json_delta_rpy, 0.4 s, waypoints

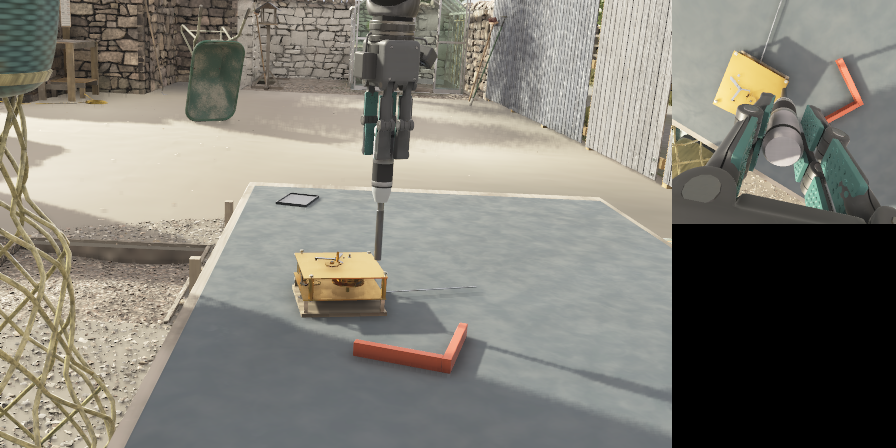R 715 -118 265, 1 1 -100, 38 -92 -1, 30. Camera 646 -1186 428, 0 97 -26, 100 1 5

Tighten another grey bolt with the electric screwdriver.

{"arm": {"position": {"x": 0.5, "y": -4.7, "z": -6.1}, "rotation": {"roll": -0.2, "pitch": 0.1, "yaw": -0.1}, "grip": 0.09}}
